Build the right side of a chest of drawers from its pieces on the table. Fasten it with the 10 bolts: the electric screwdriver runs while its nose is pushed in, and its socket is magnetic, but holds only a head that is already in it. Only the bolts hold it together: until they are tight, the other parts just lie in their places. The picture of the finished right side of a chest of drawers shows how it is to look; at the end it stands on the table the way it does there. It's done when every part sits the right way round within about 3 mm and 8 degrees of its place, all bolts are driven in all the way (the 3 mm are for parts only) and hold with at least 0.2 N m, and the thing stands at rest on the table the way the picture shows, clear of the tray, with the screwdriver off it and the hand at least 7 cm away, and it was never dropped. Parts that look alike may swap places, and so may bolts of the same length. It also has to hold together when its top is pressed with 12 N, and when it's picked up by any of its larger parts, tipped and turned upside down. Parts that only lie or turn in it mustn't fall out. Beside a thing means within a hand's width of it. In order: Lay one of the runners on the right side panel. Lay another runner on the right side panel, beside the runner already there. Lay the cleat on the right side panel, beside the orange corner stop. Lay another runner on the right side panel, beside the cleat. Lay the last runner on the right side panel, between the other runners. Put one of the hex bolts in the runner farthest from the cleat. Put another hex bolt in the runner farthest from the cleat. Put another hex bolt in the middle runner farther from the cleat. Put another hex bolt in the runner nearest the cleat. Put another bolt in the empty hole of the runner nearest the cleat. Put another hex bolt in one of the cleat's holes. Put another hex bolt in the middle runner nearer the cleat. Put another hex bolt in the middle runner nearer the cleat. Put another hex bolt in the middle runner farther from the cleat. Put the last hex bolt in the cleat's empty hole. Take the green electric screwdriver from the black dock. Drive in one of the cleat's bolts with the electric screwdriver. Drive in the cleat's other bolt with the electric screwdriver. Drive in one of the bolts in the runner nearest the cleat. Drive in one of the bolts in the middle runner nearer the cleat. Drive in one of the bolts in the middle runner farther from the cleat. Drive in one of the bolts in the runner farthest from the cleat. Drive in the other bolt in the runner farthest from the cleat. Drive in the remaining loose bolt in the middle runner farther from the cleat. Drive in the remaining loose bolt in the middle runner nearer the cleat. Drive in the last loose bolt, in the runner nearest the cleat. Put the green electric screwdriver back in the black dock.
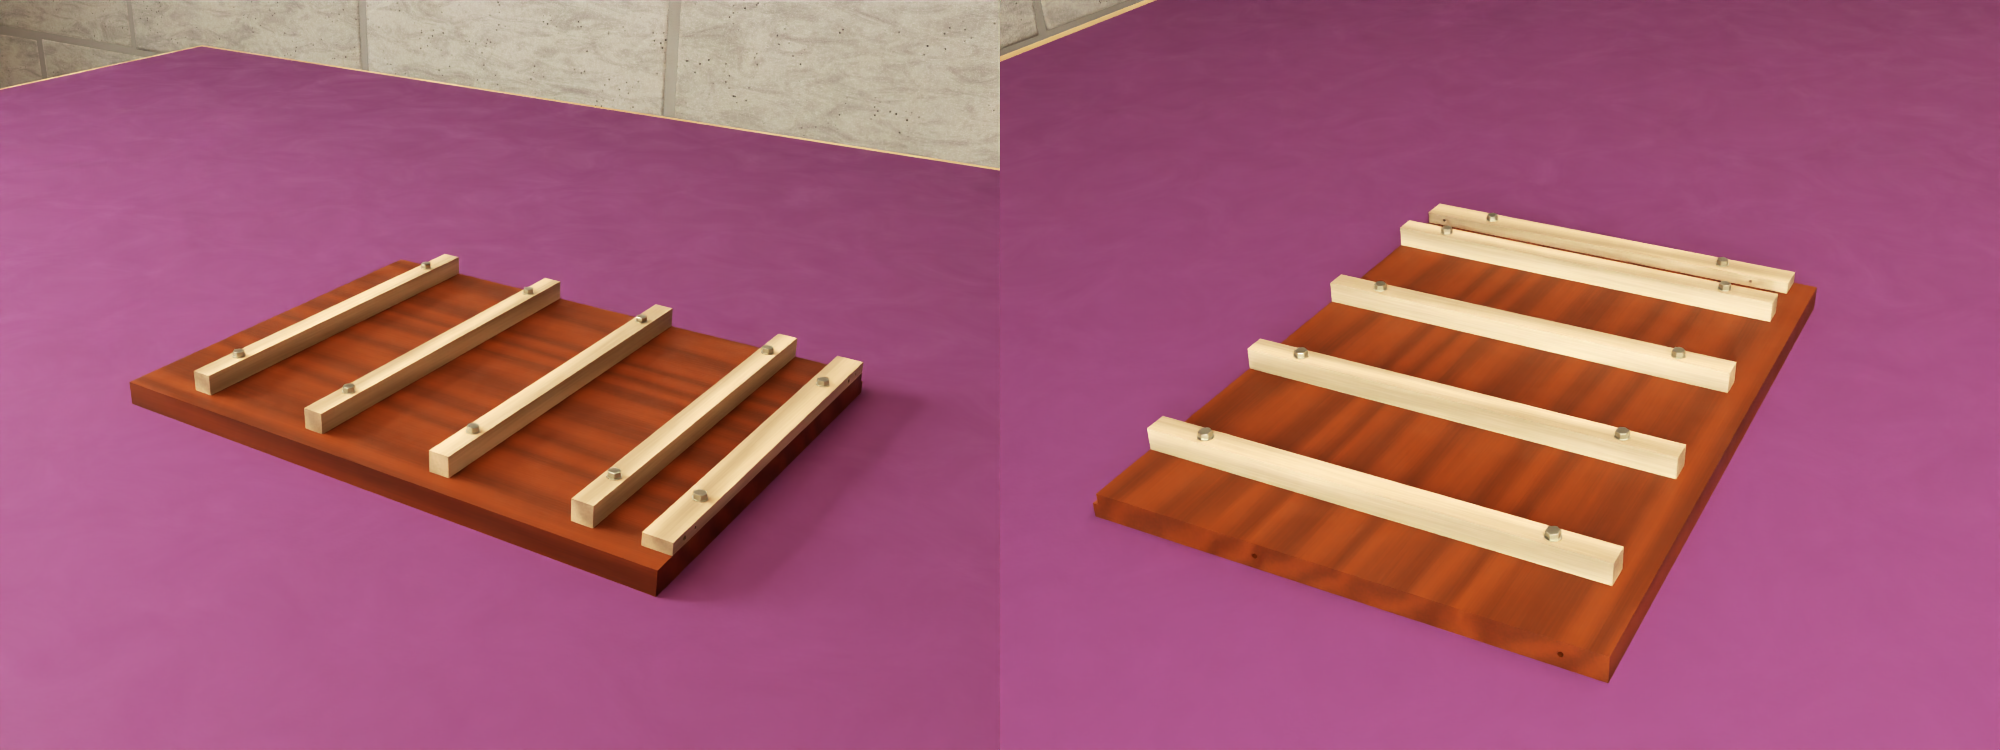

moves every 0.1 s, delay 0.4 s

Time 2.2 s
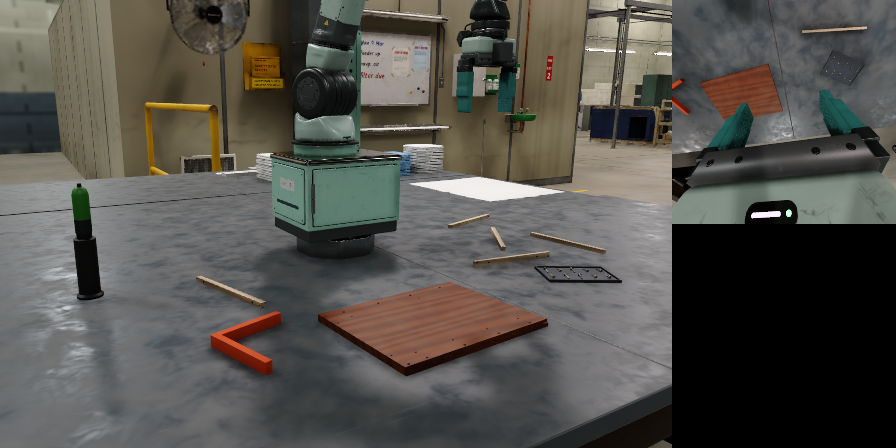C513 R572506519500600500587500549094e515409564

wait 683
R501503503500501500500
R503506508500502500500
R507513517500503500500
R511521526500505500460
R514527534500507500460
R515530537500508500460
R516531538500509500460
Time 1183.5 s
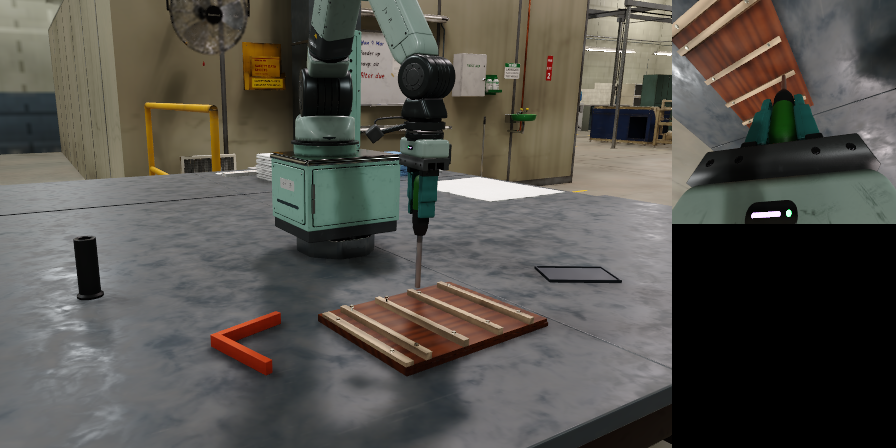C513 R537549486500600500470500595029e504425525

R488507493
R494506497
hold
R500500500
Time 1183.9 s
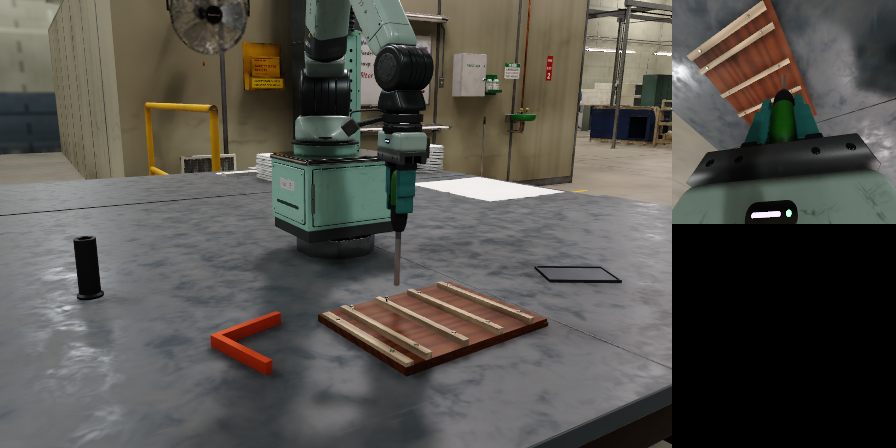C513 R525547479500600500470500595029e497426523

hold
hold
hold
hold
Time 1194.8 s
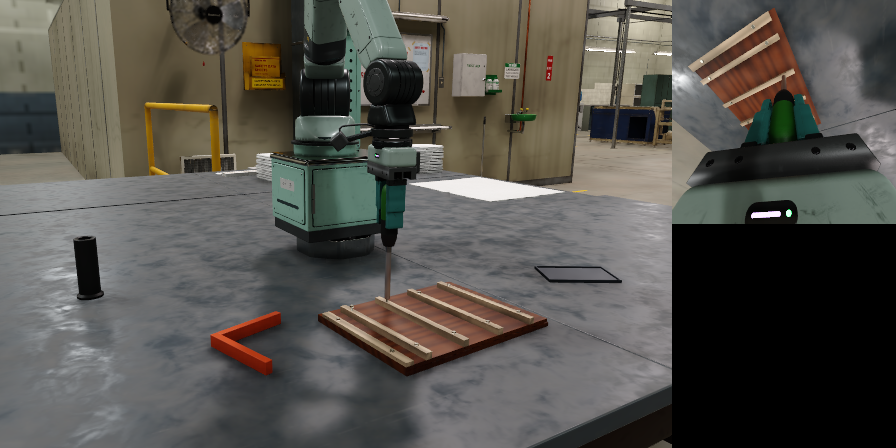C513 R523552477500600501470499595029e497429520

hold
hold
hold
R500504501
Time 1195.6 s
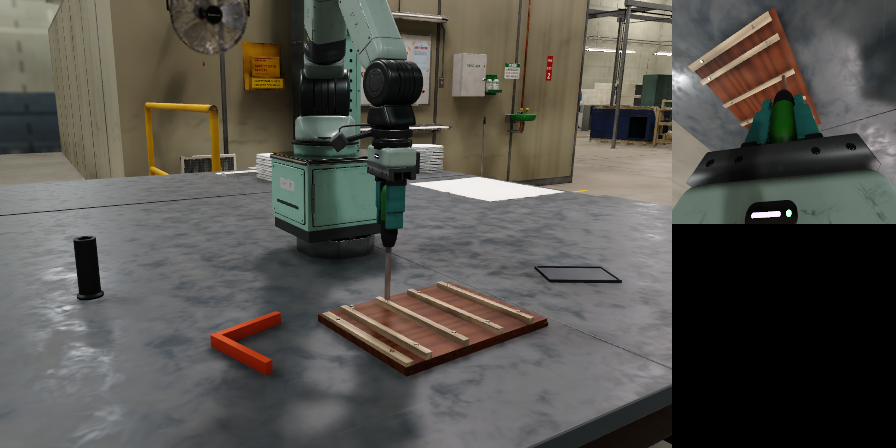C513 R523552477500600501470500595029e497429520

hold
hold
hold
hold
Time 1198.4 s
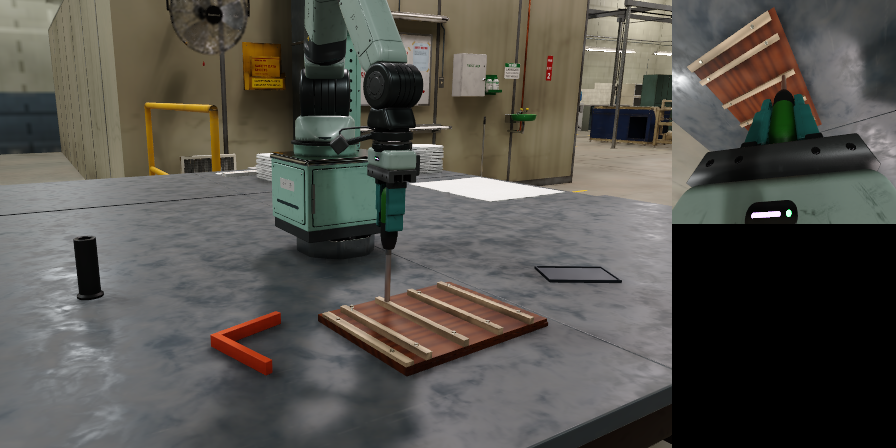C513 R523553477500600500470500595029e497429519

hold
hold
hold
hold
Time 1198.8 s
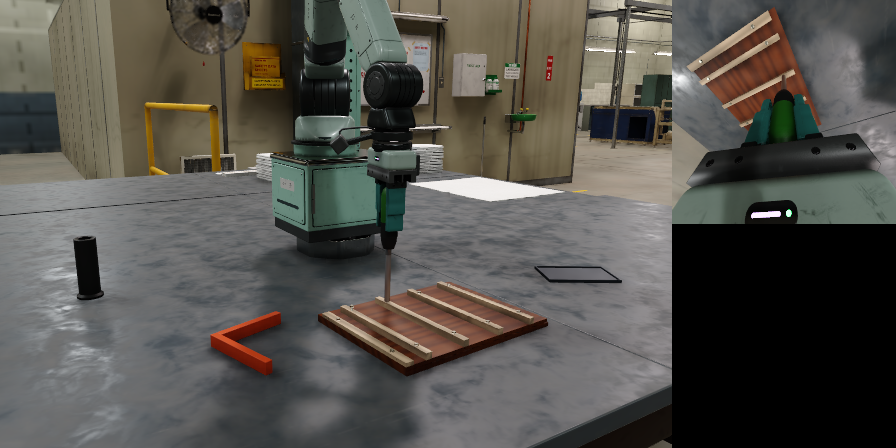C513 R523553477500600500470500595029e497429519

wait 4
R500502500
R500499500
R500498500
R499497501
R499497500500496500500
R500496500500491500500
R500497500500495500500
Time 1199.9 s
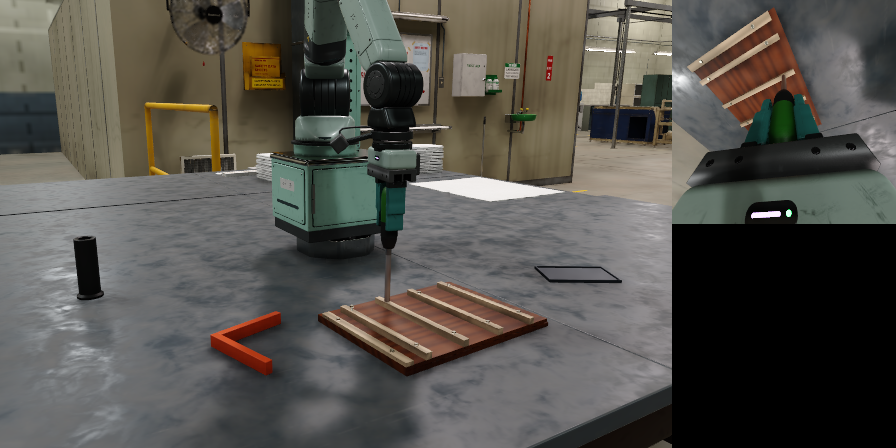C513 R523553477500600500470500595029e497429520

R500498500500505500500
R500498500500508500500
R500497500500504500500
hold
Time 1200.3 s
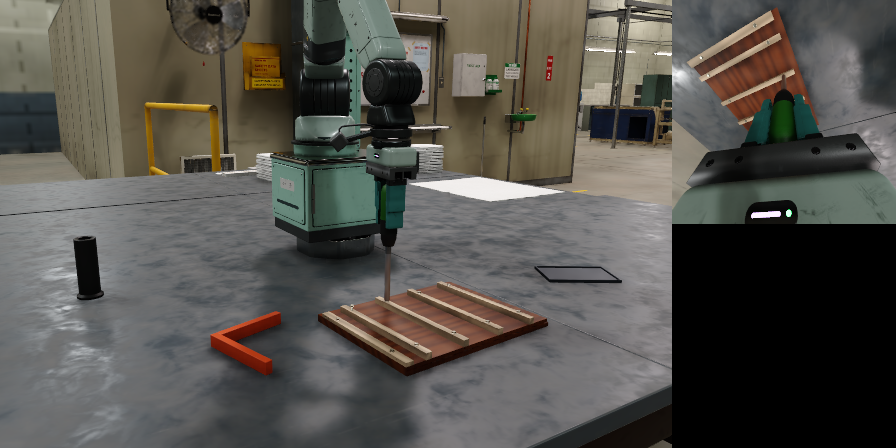C513 R523552477500600500463500593029e496429520

hold
hold
hold
hold
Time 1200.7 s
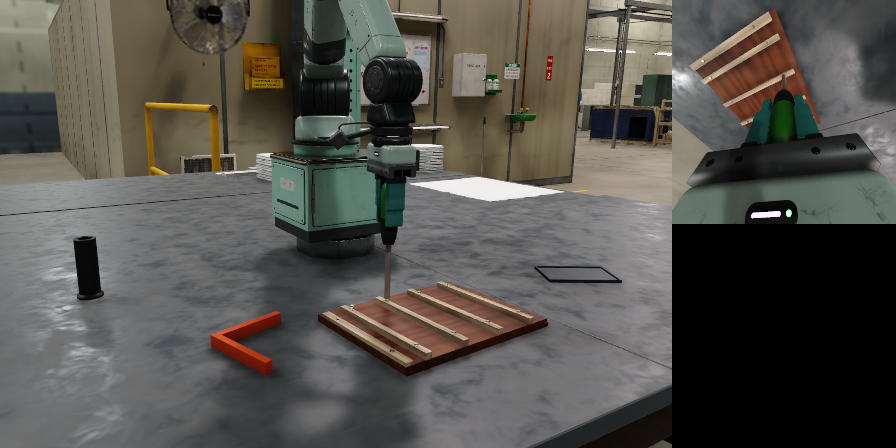C513 R523551477500600500470500595029e497428521

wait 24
R500498500
R498495498
R493490495
R483488488
R474489482
R471494480
R474500483
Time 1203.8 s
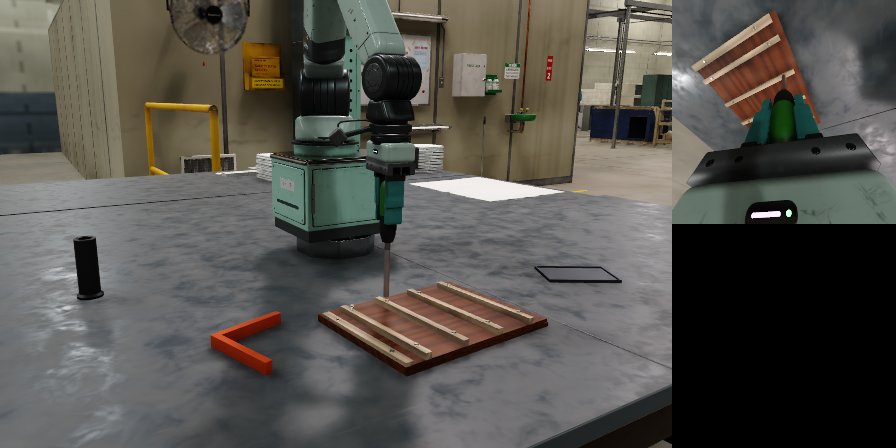C513 R521549476500600500470500595029e495427521

R482505489
R489507493
R495505497
hold
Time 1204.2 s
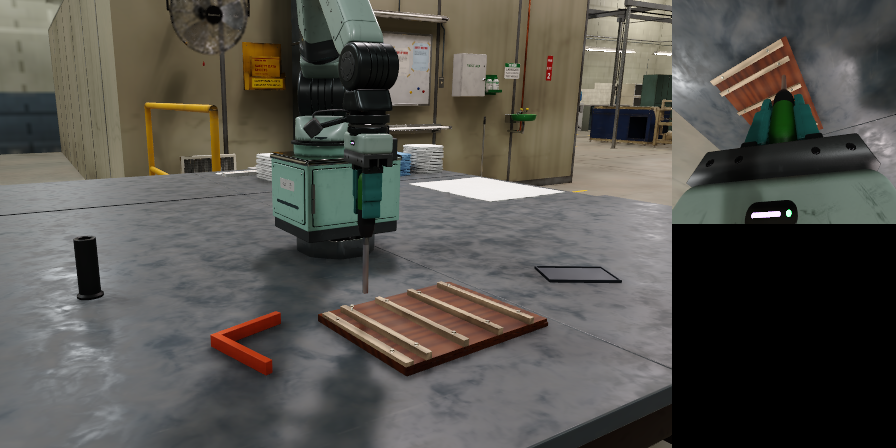C513 R510547469500600501470500595029e488429520

hold
hold
hold
hold
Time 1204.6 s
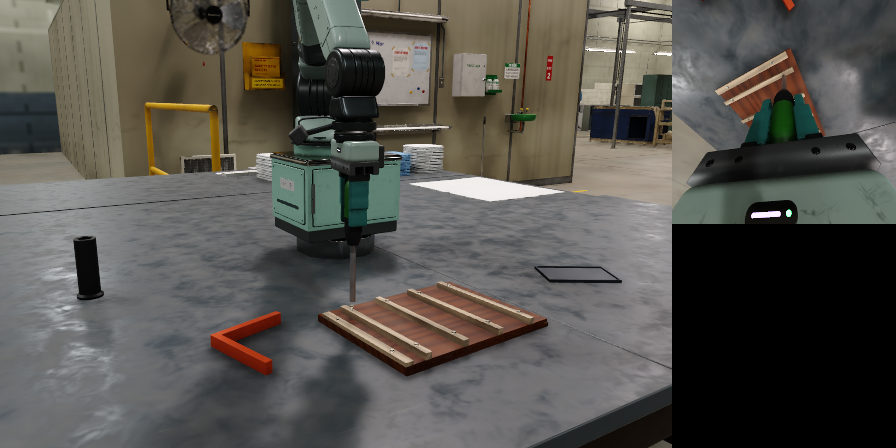C513 R507549467500600500470500595029e487430519

hold
hold
hold
R500500500
hold
hold
R500499500
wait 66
R500501500
R499503499
R499503500
R500502500
hold
R500501500
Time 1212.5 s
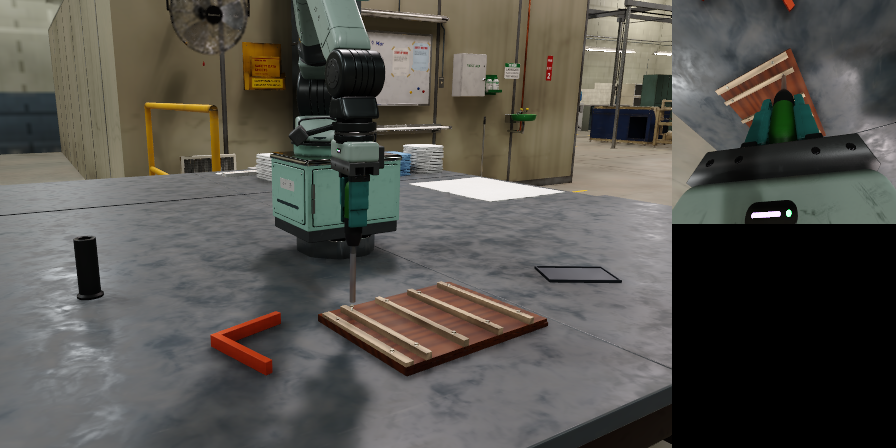C513 R507550467500600500470500595029e487431518

R500502500
R500503500
hold
R500504501
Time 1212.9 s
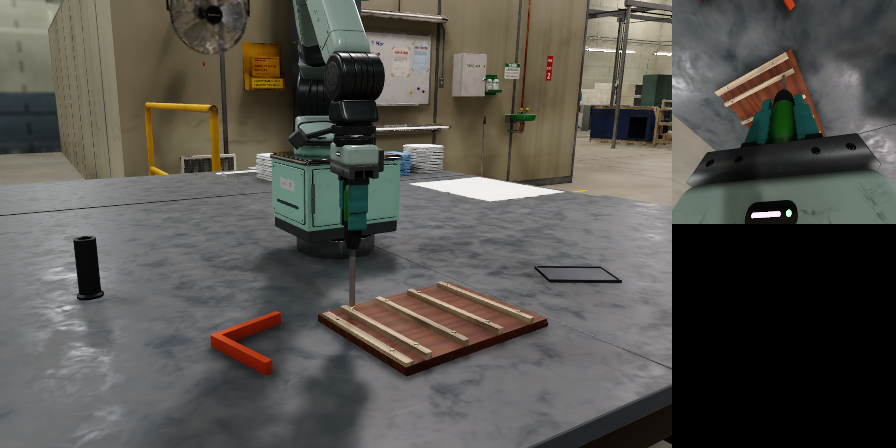C513 R507550467500600500470500595029e487431518

R500504501
R500504501
R500504501
R500505501
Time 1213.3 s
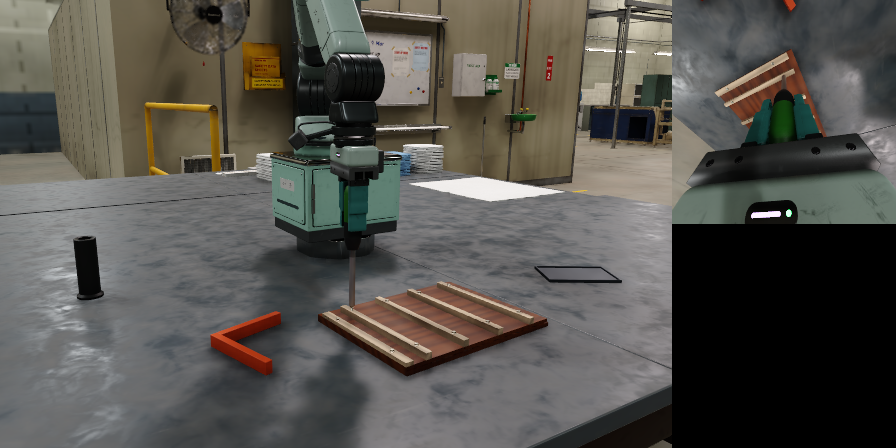C513 R507551467500600500470500595029e487431518

hold
R500504500
hold
hold
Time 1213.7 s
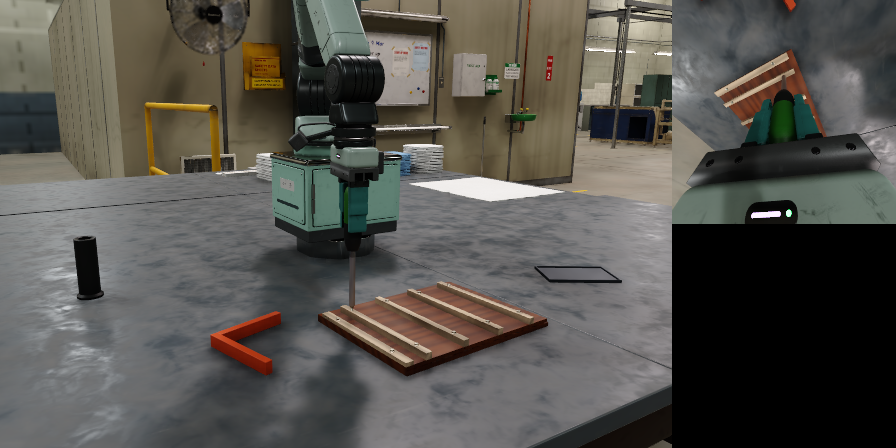C513 R507551467500600500470500595029e487432517

hold
hold
R500504501
hold
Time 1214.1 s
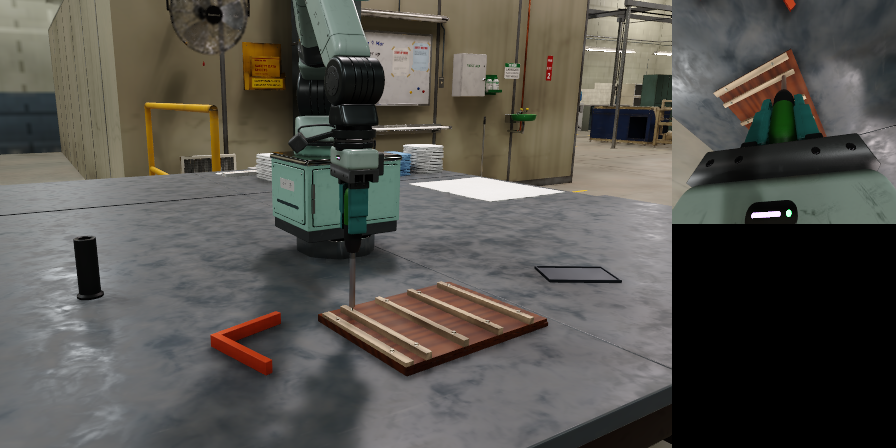C513 R507552467500600501470500595029e487432517

hold
hold
hold
hold
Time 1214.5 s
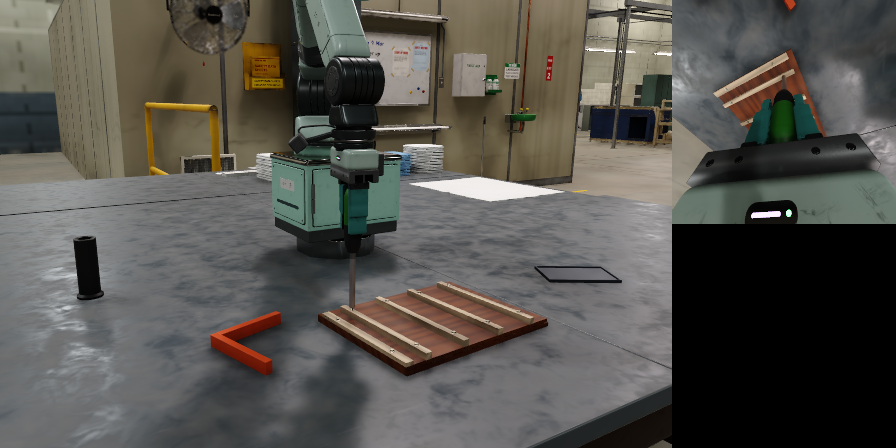C513 R507552467500600500470500595029e487432517

hold
hold
hold
R500504500
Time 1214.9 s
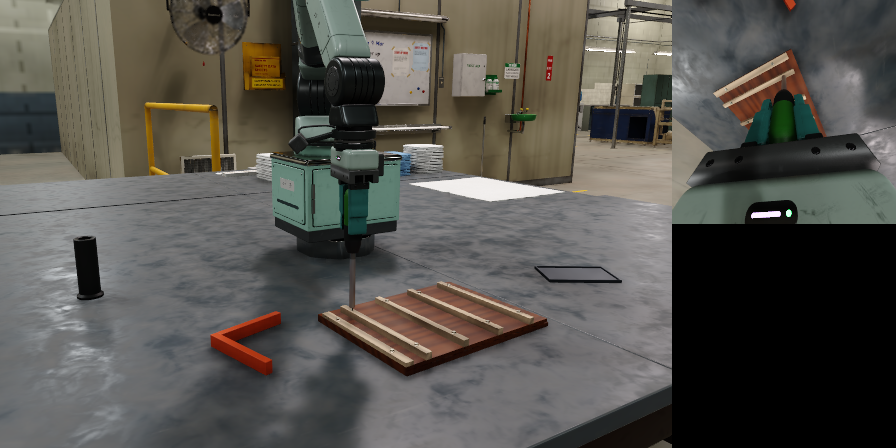C513 R507552467500600500470500595029e487432517

hold
hold
hold
hold
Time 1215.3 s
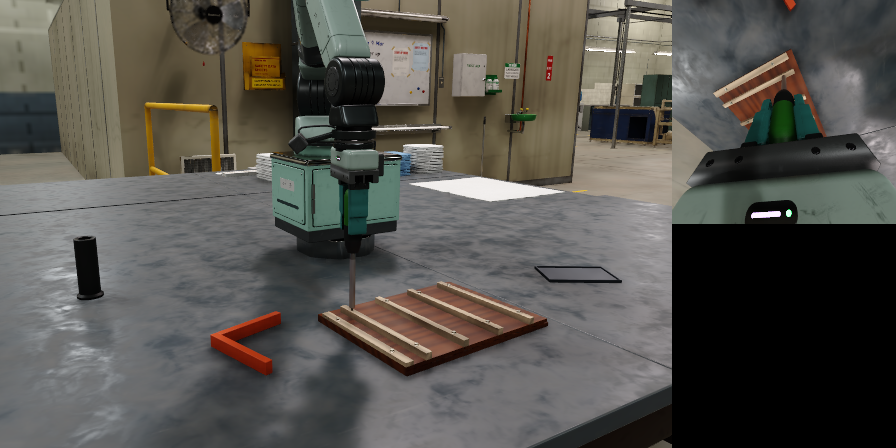C513 R507552467500600500470500595029e487432517

hold
hold
hold
hold
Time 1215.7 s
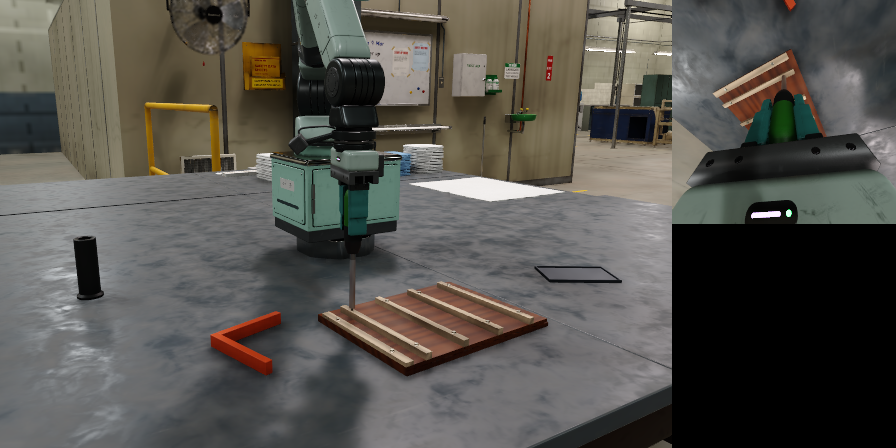C513 R507552467500600501470500595029e487432517

R500504501
hold
hold
hold
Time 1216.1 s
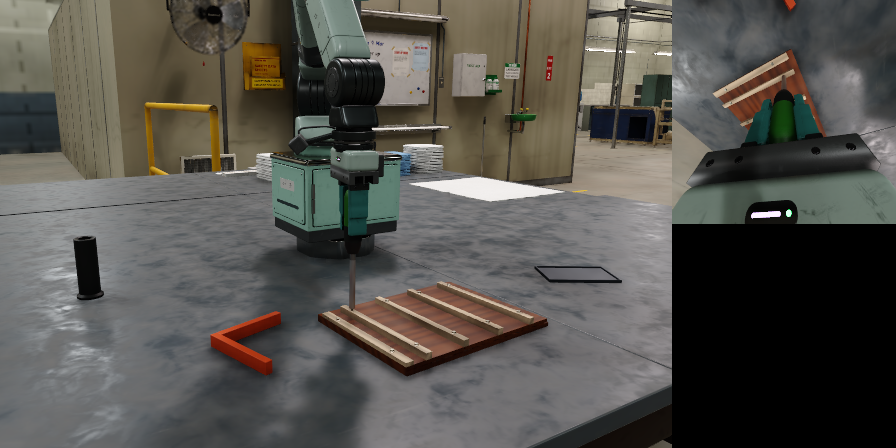C513 R507552467500600501470500595029e487432517

hold
hold
hold
hold
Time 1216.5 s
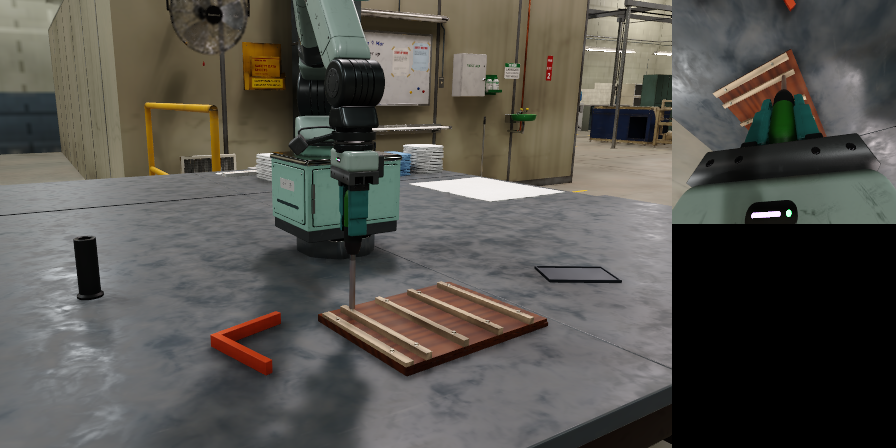C513 R507553467500600500470500595029e487432517

hold
R500504500
hold
hold
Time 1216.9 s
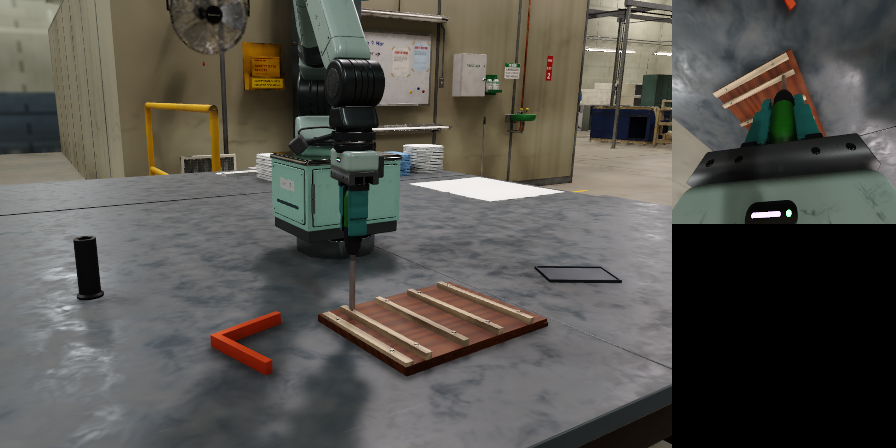C513 R507553467500600500470500595029e487432517

hold
hold
hold
hold
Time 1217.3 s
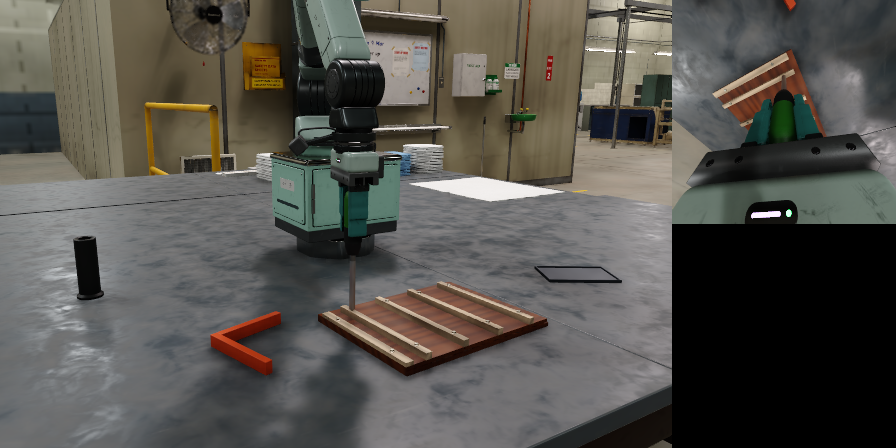C513 R507553467500600500470500595029e487432516

hold
hold
R500504501
hold
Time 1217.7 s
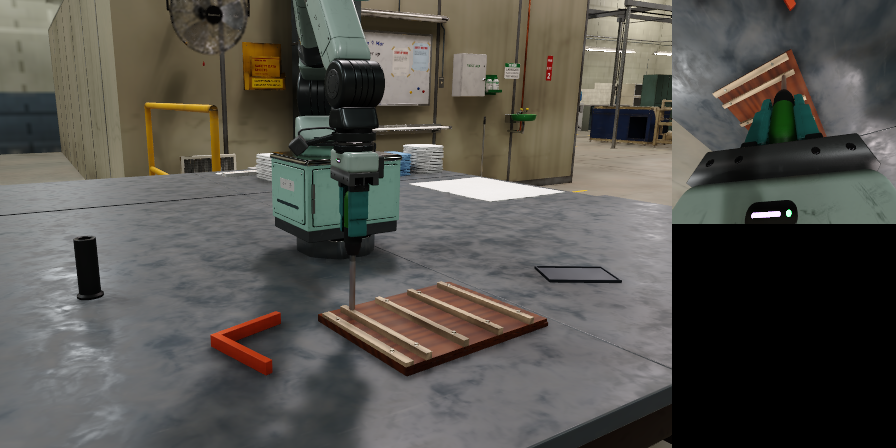C513 R507553467500600500470500595029e487432516

hold
hold
hold
hold
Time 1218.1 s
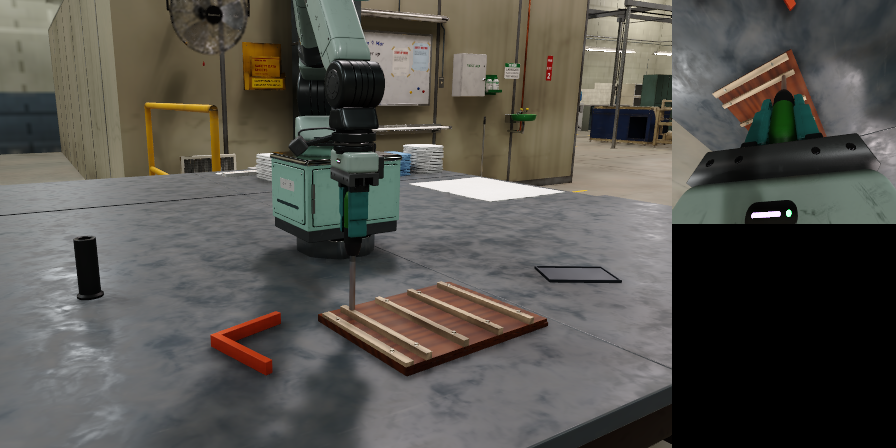C513 R507553467500600500470500595029e487432516

hold
hold
hold
R500504500
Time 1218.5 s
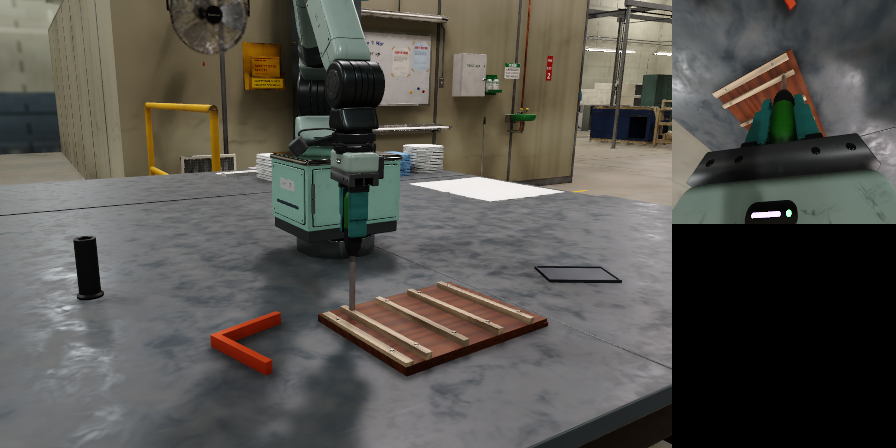C513 R507553467500600500470500595029e487432516

hold
hold
hold
hold
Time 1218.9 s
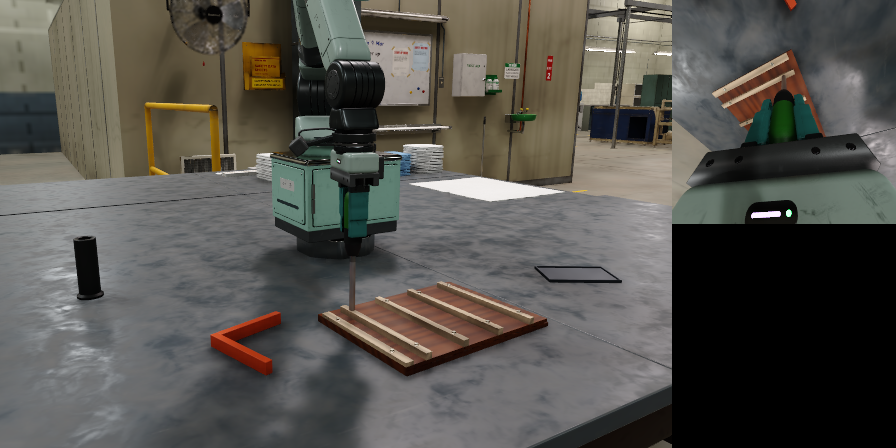C513 R507553467500600500469500595029e487433516

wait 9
R500501501
R500499500
R500498500
R500497500500499500500
R500497501500494500500
R500497500500491500500
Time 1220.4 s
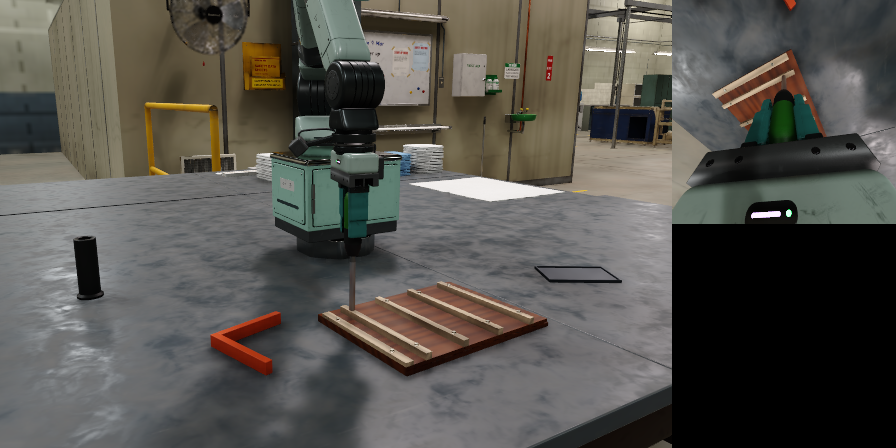C513 R507553467500600500470500595029e487432516

R500497500500499500500
R500497500500508500500
R501497500500507500500
R501497500
